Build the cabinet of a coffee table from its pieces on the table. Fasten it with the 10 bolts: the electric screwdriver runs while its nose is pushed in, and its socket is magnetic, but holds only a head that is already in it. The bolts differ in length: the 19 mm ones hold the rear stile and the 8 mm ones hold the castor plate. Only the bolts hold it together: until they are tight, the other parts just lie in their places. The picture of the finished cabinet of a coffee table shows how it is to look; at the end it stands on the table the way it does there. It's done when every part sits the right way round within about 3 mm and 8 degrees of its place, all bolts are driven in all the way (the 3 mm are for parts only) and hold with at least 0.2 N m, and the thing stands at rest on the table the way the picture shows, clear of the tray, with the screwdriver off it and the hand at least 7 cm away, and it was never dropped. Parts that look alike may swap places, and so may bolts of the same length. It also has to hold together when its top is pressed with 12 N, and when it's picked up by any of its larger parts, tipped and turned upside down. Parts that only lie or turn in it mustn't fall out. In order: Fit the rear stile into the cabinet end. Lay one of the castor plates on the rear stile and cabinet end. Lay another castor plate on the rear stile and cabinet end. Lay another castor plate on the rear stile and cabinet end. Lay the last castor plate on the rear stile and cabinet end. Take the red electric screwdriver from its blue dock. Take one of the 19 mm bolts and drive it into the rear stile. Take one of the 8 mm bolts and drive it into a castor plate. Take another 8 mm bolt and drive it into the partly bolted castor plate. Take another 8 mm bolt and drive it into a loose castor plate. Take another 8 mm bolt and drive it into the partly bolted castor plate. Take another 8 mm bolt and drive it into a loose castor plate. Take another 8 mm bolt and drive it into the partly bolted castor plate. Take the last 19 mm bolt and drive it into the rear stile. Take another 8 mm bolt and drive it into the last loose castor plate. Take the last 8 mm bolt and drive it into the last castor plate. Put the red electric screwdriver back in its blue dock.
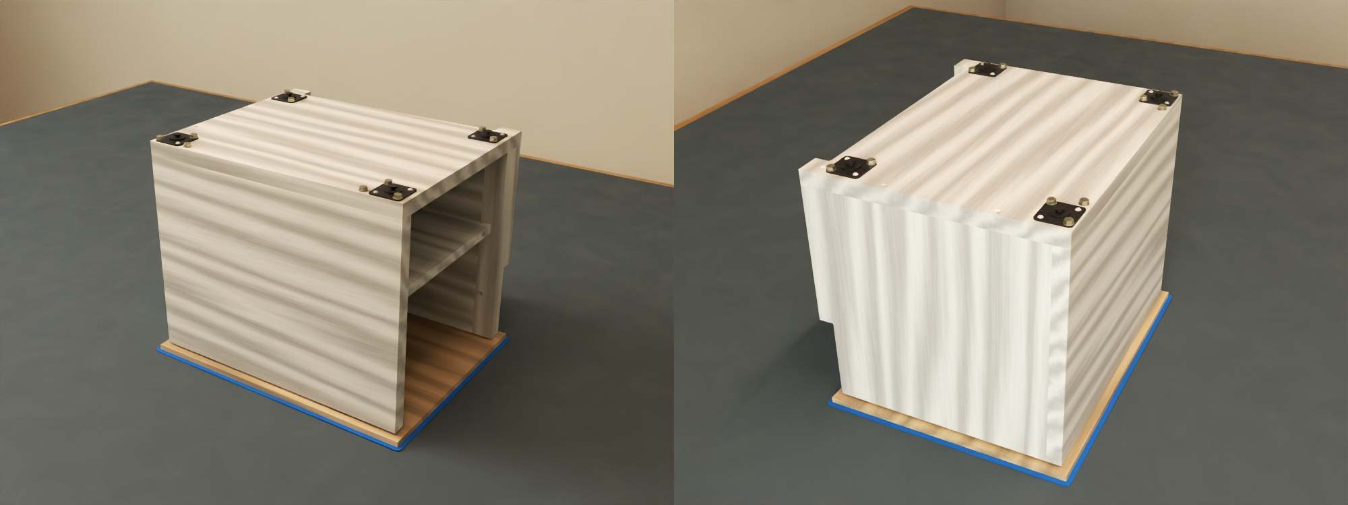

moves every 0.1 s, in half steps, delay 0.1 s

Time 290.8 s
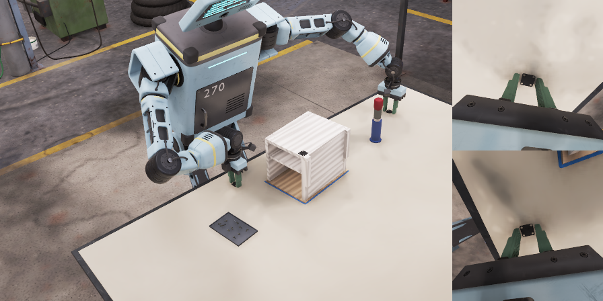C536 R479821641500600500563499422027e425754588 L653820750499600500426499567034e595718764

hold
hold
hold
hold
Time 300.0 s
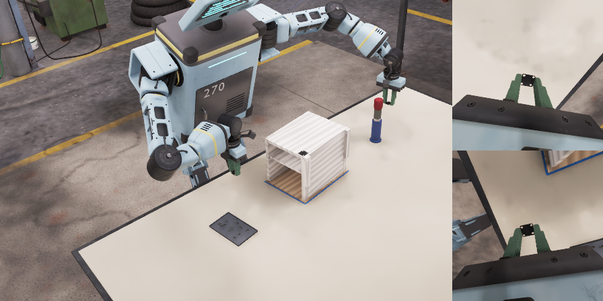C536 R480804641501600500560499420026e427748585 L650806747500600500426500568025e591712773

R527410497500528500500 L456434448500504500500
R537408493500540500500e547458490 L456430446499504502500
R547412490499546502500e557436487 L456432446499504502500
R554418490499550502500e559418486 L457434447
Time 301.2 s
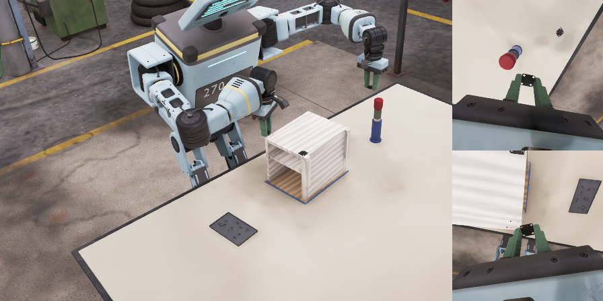C536 R516759634499600500444500417026e458716584 L617764707500600501433499575025e588707778

R540496489498540499500 L432488426499504502500
R525498493500526500500 L433488422499504502500
R512500497500512500500 L436490424500506500500
R504500498498504499500 L438490425500506500500e528486434
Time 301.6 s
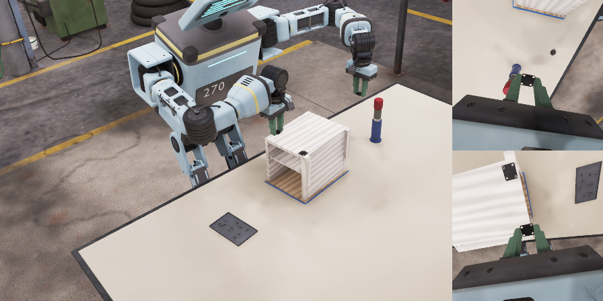C536 R522758633499600500428499431026e461716586 L605762692500600501436499577025e593706770

L437490427499506502500
L438488428
L444492435500504500500
L451494442500504500500
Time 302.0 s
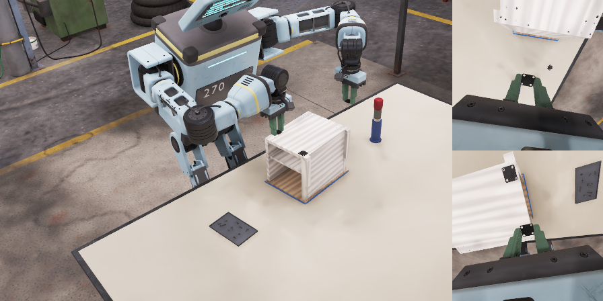C536 R522758633500600499427499431026e461716586 L590759675500600501439499579025e600703750

L463494459499504502500
L478496476
L491498489
L498498496
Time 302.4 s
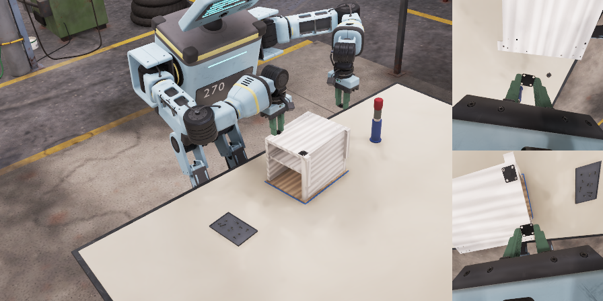C536 R522758633500600499427499431026e461716586 L584758668499600501440499580025e601702743

hold
L500500500
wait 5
B499502500
B497507500
B495513500
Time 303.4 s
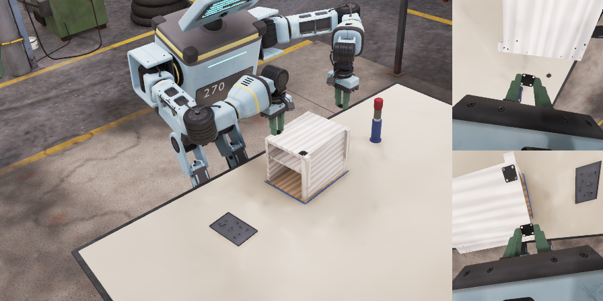C536 R522758633500600499427500431026e461716587 L584758668499600501440499580025e601702743

B492518500
B490522500
B489526500
B488529500
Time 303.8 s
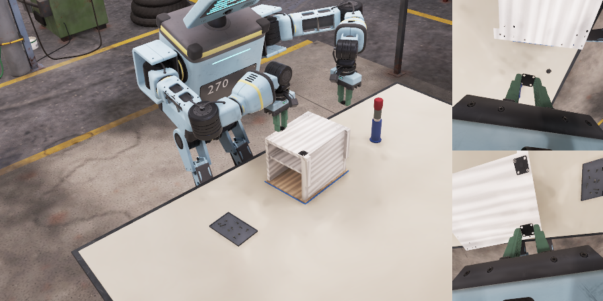C536 R526758640500600500427499431026e465716594 L588758675499600501440499580025e605702750

B486532500
B485534500
B485536500
B485536500
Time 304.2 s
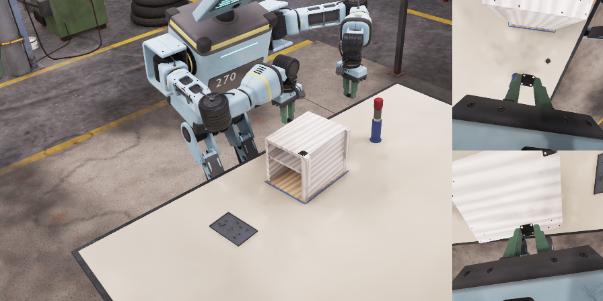C536 R534758653500600499427499431026e473716607 L596758688499600501440499580025e613702763

B485535500
B486533500
B487531500
B488529500
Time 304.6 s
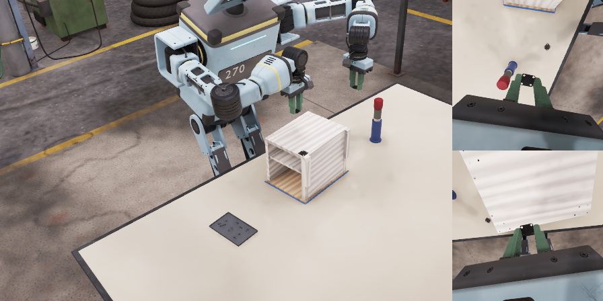C536 R544758669500600499427499431026e484716625 L606758705499600501440499580025e624702781

B489525500
B491521500
L498500499501500498500 B493516500
B495512500
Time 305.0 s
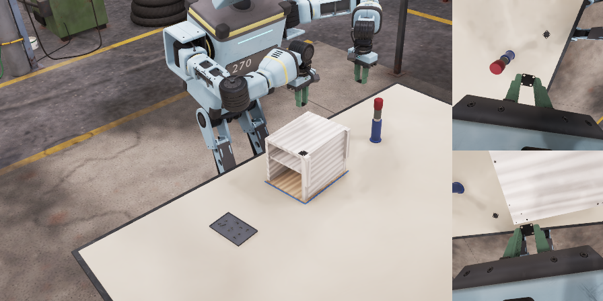C536 R549758680500600499427499431026e489716634 L612758715499600501440499580025e629702790

B497507500
hold
hold
hold
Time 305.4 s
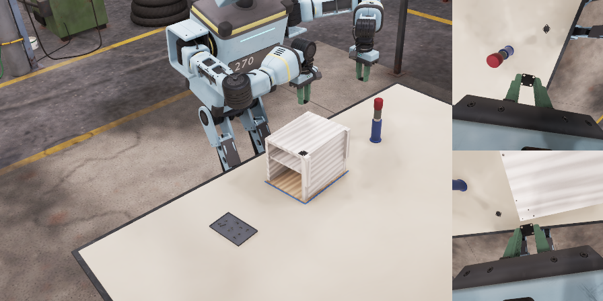C536 R551758682500600499427499431026e490716635 L613758717500600501440499580025e630702791

hold
hold
hold
hold
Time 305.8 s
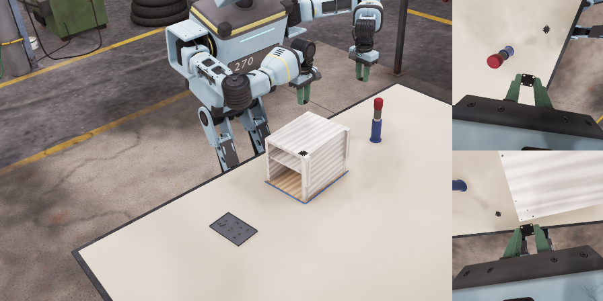C536 R551758682500600499427499431026e490716635 L613758717500600501440499580025e630702791

hold
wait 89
R500502500
R497506500
R496514502
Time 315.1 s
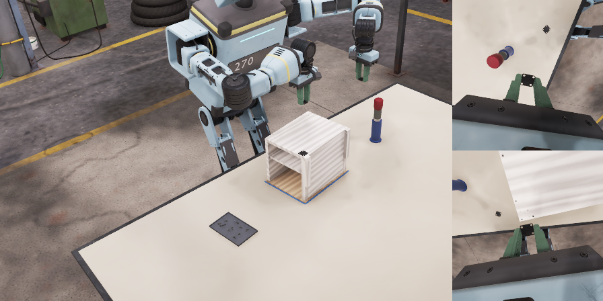C536 R551759682500600499427499431026e490716635 L613758717500600501440499580025e630702791

R499524502
R500530500
R500530500
R500522500
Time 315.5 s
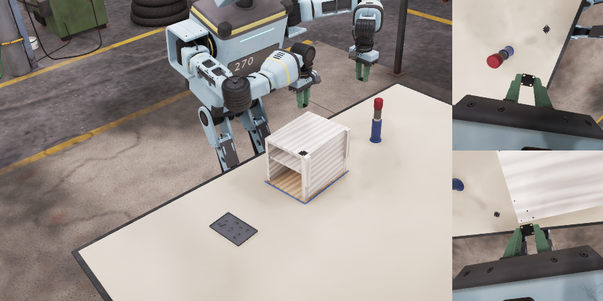C536 R550764682500600499427499431026e489719635 L613758717500600501440499580025e630702791

R500510500
hold
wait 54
R501500498
R506502495
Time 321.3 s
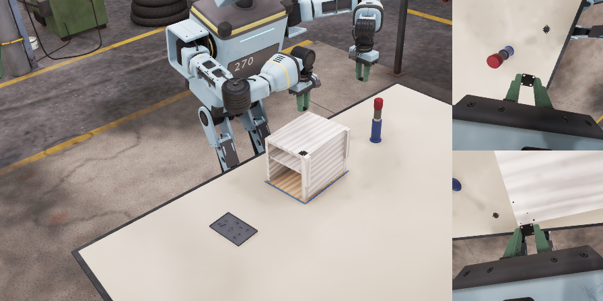C536 R550766682500600499427499431026e489720636 L613758717500600501440499580025e630702791

R513506489
R517508487
R515508486
R509508491
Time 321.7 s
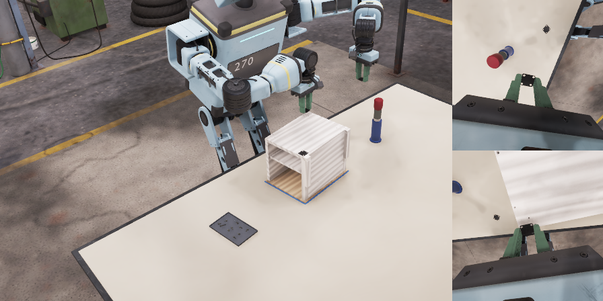C536 R553767680500600499427499431026e490720636 L613758717500600501440499580025e630702791

R505506496
R503504500
R503504500
R500506500
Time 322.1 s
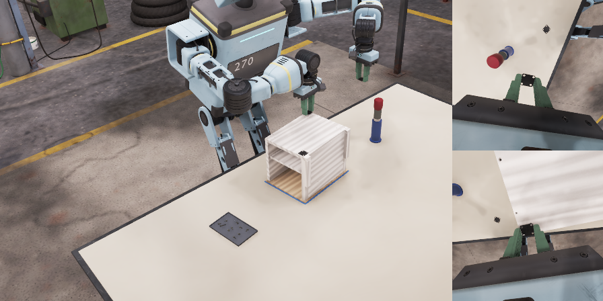C536 R554769679500600499427499431026e490721636 L613758717500600501440499580025e630702791

R500506500
R500506500
R500504500500498500515
hold
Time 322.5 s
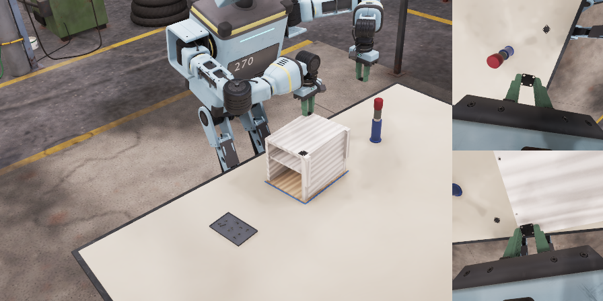C536 R554770679500600499427499431026e490721636 L613758717500600501440499580025e630702791

R500500500500500500505
hold
hold
hold
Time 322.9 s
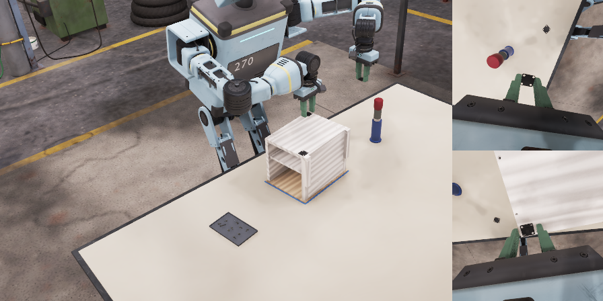C536 R554770679500600499428499431036e490721636 L613758717500600501440499580025e630702791

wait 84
R500500500500500500503
R500492500 L495498494496500505500
R498480499500500500495 L485494484492500511500
R500464500 L466490468484500523500
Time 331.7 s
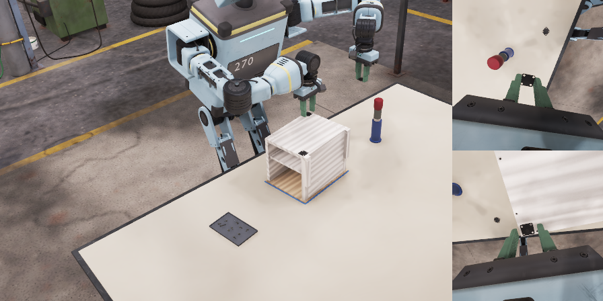C536 R554768679500600499428499431038e490720636 L611758715496600498440499580025e630702791

R500450500 L449486451475500534500
R500450493508502489500 L436478431467500545500
R500458483519502474500 L425472419461500553500
R497468470531504461500 L420470412459500557500e501524488
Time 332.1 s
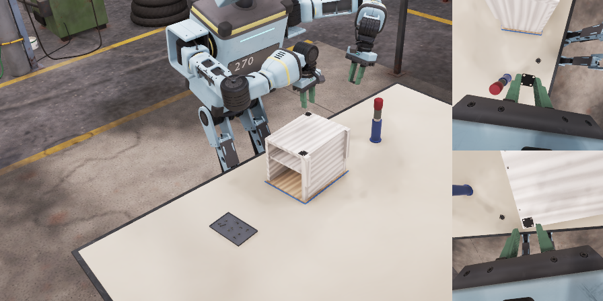C536 R554759678506600504427507432034e489717635 L600754704470593479441499580025e630704791

R494470464541504451500 L420468412458500558500
R494472461544504446500 L422466414458500558500
R494470461544504443500 L425466419458498558500
R493464458545504441500 L427462420458498558500
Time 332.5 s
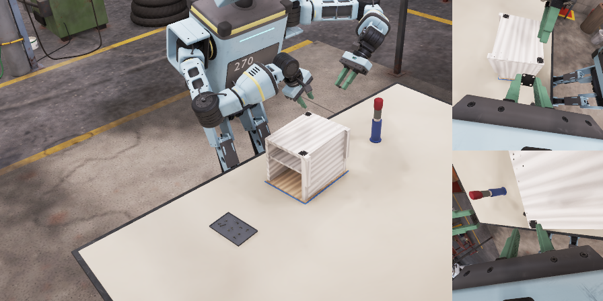C536 R553751668547581535440559446034e457730627 L581746682433556451441499581025e630715785

R491462459546504444500 L428458423456500557500e488578455
R490462456547502445500 L434462427461500553500
R491460454547502445500 L444468437466498547500
R491458454544502446500 L454478452475498534500
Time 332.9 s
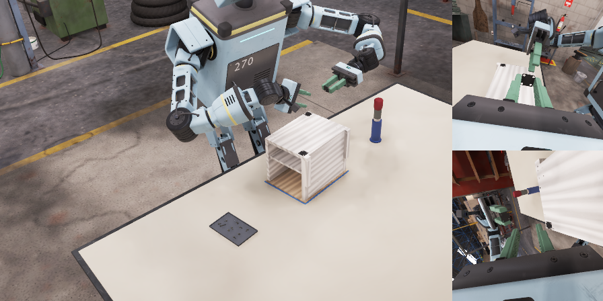C536 R551743660571545554466589470034e441742630 L569739668420516442441499581025e628728776

R491462459542502449500 L460490463487498518500
R502472477533502462500 L466496473494500508500
R520484500521500478500 L472498480
R528492513511500488500 L485500489
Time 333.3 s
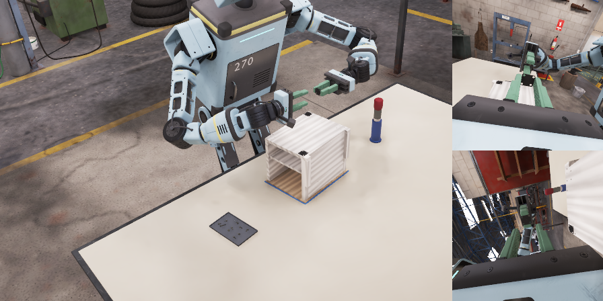C536 R550736653580505560497600496034e435756639 L560737660420500441441500580025e623740768

R525500516
R516502512
R506500505
L498500499
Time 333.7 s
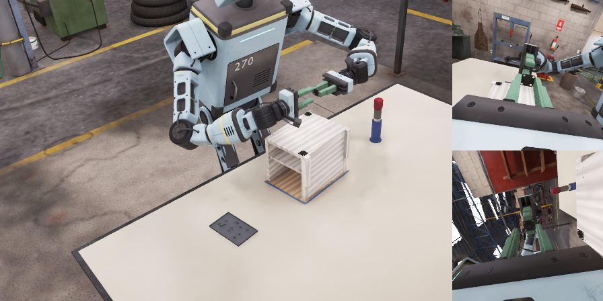C536 R555735655580500560500600500034e440759641 L559737659420500440440500580025e622740766

hold
L500500500
hold
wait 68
R502500501500500500493
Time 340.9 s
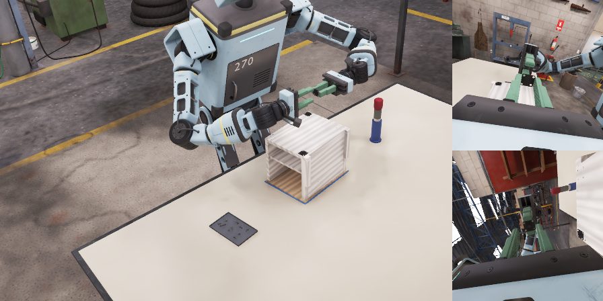C536 R555735655580500560500600499034e440759641 L559737659420500441441500580025e622740766

R506502505
R511504508500500500494
R515504511
R515504511
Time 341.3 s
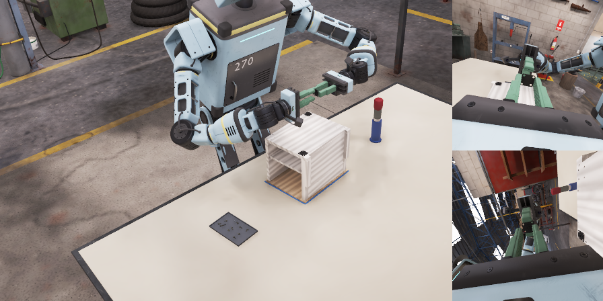C536 R557736657580500560500600499021e442759641 L559737659420500441441499580025e622740766

R510504510
R507502507
R505500504
R505500504500500500503
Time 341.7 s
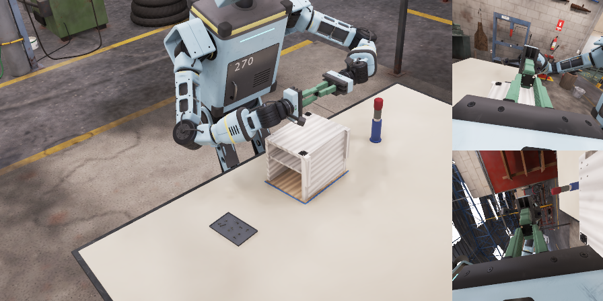C536 R559737659580500560500600500021e443760641 L559737659420500441441500580025e622740766

R505502504
R505500504500500500496
hold
R502500504
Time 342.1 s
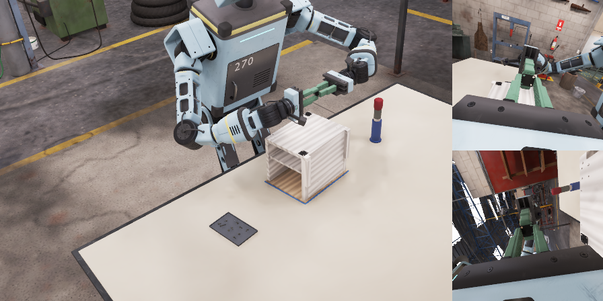C536 R560737659580500560500600500020e444760641 L559737659420500441441500580026e622740766

hold
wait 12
R503500502500498500512
R502500501
hold
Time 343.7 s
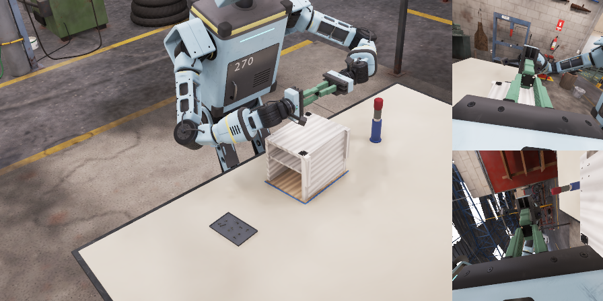C536 R560737659580500560500600500032e444760641 L559736659420500440440500580026e622740766

hold
R500500500500500500495
hold
hold
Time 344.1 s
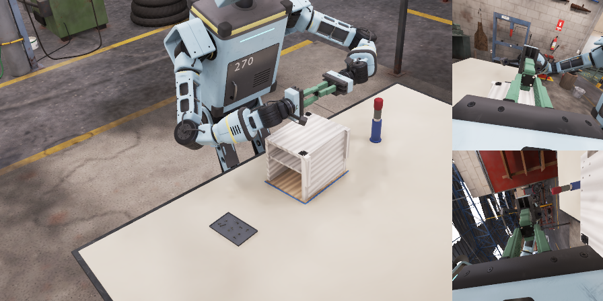C536 R560737659580500560500600500027e444760641 L559737659420500441441499580025e622740766

hold
R500500500500500500495
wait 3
R500502500500500500495
hold
hold
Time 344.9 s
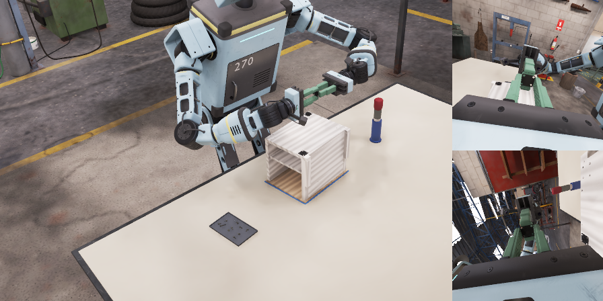C536 R560737659580500560500600500026e444760641 L559737659420500441441500580025e622740766

hold
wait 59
L500498500500500500514
L500498500500500500508
hold
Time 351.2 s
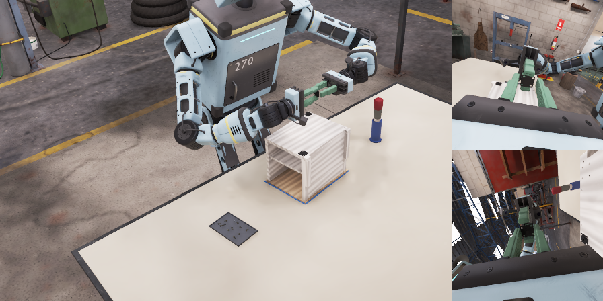C536 R560737659580500560500600500026e444760641 L559736659420500441441500580039e622740766

L500502500
hold
hold
L503500502
L510500507
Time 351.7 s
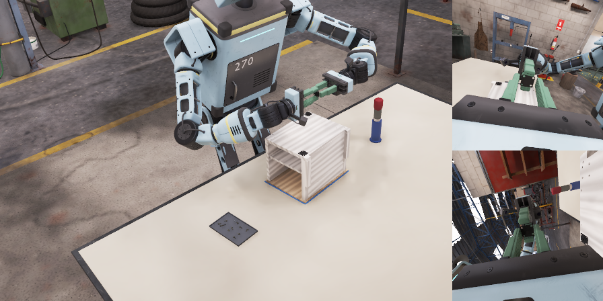C536 R560737659580500560500600500026e444760641 L559736659420500441441500580033e622740766

L521500515
L534500525
R497498498 L544504532502500497500
R490498493 L548508540507500490500e519466546
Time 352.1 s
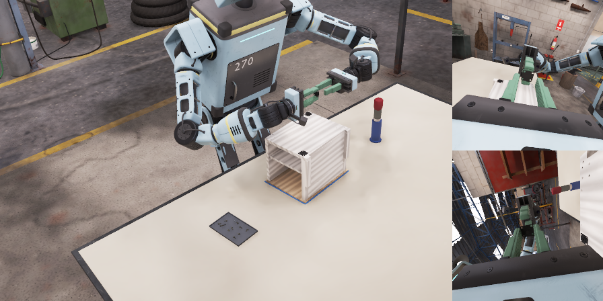C536 R560737659580500560500600500026e444760641 L565737663420501440440499580033e623739770

R479502488500500503500 L548514547515500479500
R469506482502500511500 L549524555527500463500
R466510483502502524500 L553534563535500451500
R468516489504504542500 L558536569538500448500
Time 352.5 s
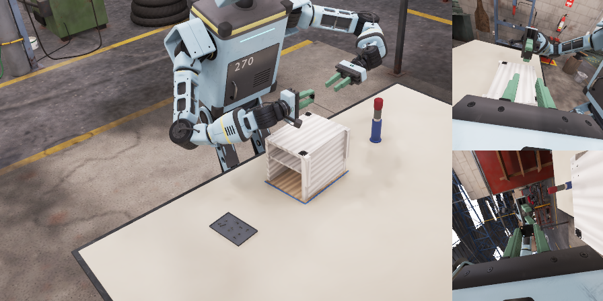C536 R554738656580507560490600501026e438756639 L577742677424533443440500580033e629723784

R470524493506506556500 L563536573539502447500
R469528492507510562500 L565536574540502445500
R467528491506514564500 L566536573540500445500
R464528491503518564500 L569534572539500447500
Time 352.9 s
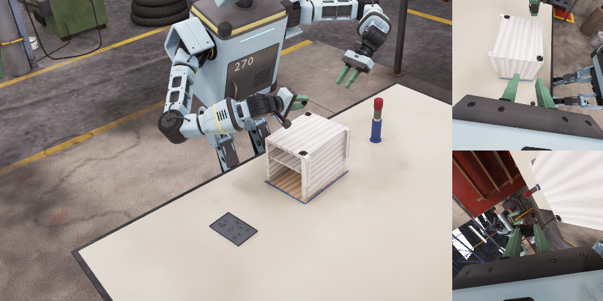C536 R547743654573540555448585508026e432740631 L591750693446574460440500580033e630710791

R464528491503522564500 L566530573539500447500e500466507
R464528491501526563500 L565530574542500446500
R463526490498530560500 L561526569539502449500
R463522490498534558500 L552520558532502456500
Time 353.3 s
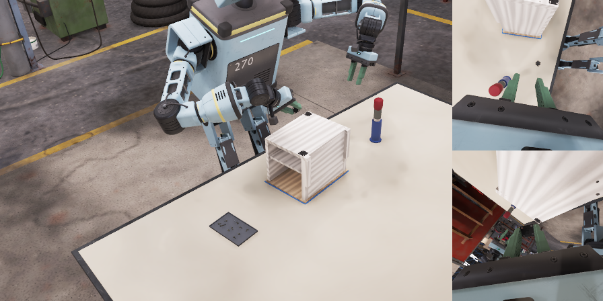C536 R540749652559568544420557519026e432731627 L604755708476596483440499580033e630705793

R461522489496536556500 L542516545526502464500
R461522489492538556500 L528510533519502477500
R461522489488540553500 L514506518512500487500
R461520489486542549500 L505502506505500494500
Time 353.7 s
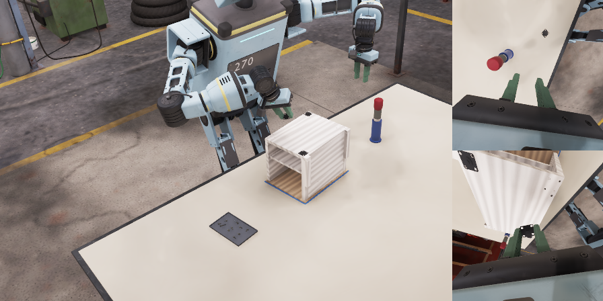C536 R530755649531592524413518545026e438720624 L612758717499600500440499580033e630704792

R461518489483542547500
R463516490481540543500 L500500500
R469518492483534534500
R479526495486524522500
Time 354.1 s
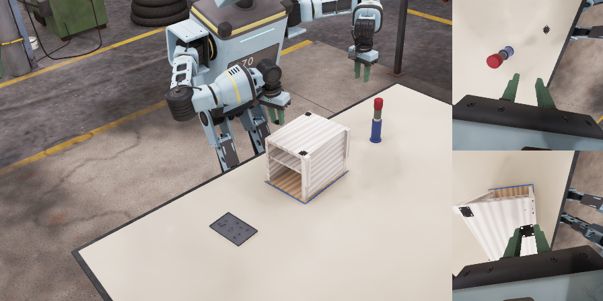C536 R523758647508599506425502566026e444716623 L613758717500600501440499580033e630704791

R488532499492514511500
R494530501496506505500
R500522500
hold
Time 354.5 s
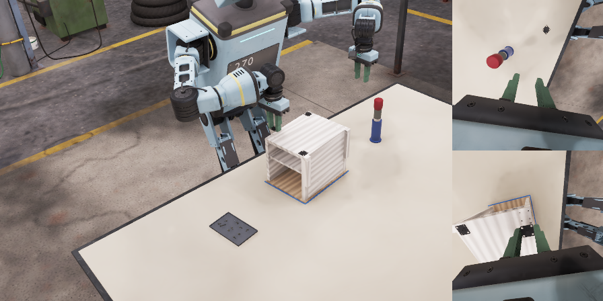C536 R521764647500600500432500573026e447717623 L612758717500600501440499580033e630704791

hold
R500500500
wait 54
R498502499
R492506494
R487508488
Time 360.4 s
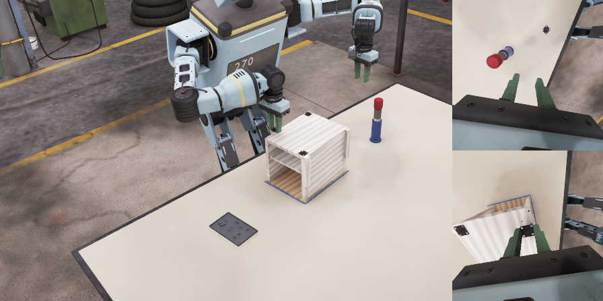C536 R521765646500600500431500573026e447717623 L612758717500600501440499580033e630704791

R483510485
R483510485
R488510489
R495510494
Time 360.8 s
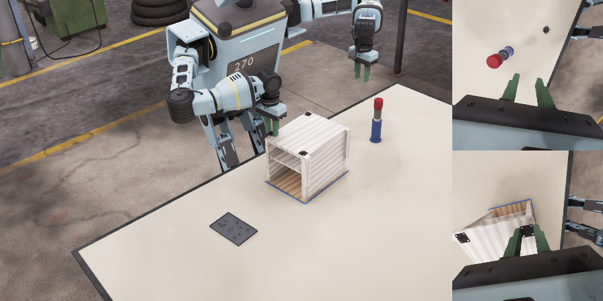C536 R517767643500600501431500573026e443718623 L612758717500600501440499580033e630704791

R497508498
R498506499
R498506499
R500506500
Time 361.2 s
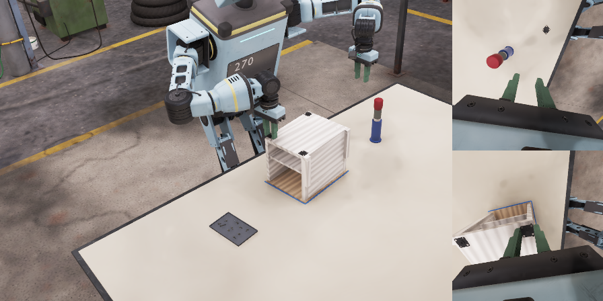C536 R517769643500600500431500573026e442719623 L612758717500600501440499580033e630704791

R499506502
R499504502500500500515
R500502500
R500502500500500500503
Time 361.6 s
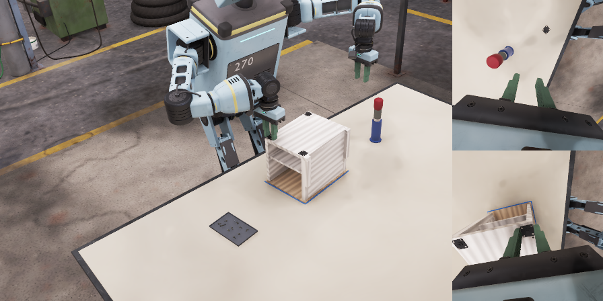C536 R516770643500600501431500573040e441720623 L612758717500600501440499580033e630704791

hold
hold
hold
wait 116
R500496500 L502504504500502500500
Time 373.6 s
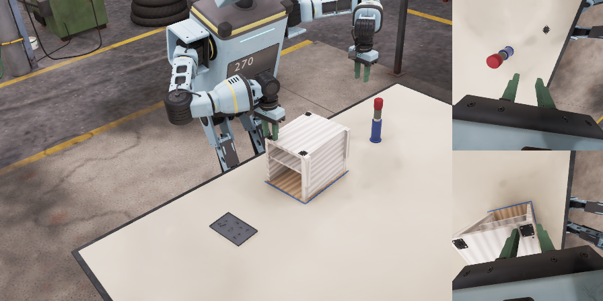C536 R516770643500600500431500573036e441720623 L612758717500600501440499580033e630704791

R500486500 L506510509500504500500
R501472498500500500503 L513520517500508500500
R501458498 L523532526500514500500
R498454496500490500496 L530546537500520500500
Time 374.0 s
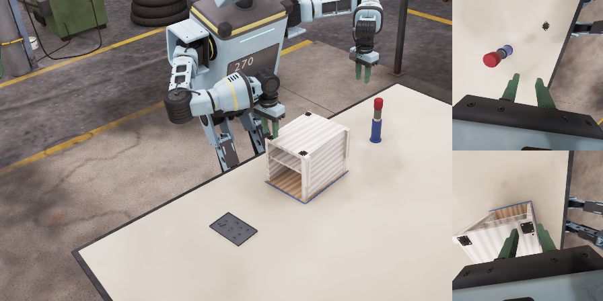C536 R516766643500600500431500573039e442718623 L614762720500600501444499583033e630705794

R492462494500474500500 L534556545500526500500
R484480491500458500500 L536562549500528500500
R481492489500442500500 L538564550500528500500
R478500486500434500500 L541564549500528500500
